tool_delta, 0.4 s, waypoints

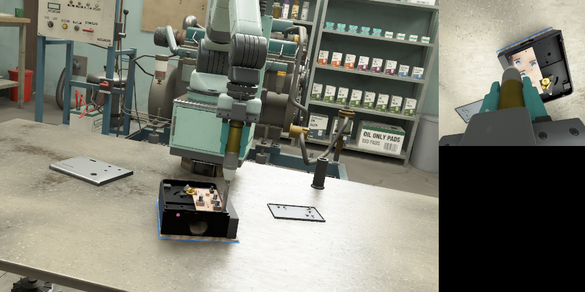R 69 280 1032, 0 100 -2, -100 0 7, 34. Camera 501, 4 26 97, 99 -14 0

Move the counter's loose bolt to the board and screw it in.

R498500506500498500490
